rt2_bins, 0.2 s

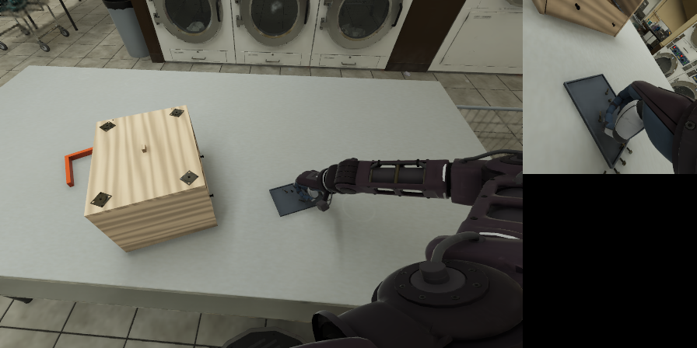R 423 -320 19, 0 0 -100, 96 29 0, 0, tips 15 33 90, 16 44 92, 5 37 55, -8 35 49, -18 34 45. Base. Head -26 51. Camera 118 -36 628, 56 -27 -78, -44 -90 0

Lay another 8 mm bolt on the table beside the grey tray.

0 134 110 127 128 128 102 255 128 128 128 128 128 128 128 128 128 128 128 128 128 128 128 128 128 128 128 128
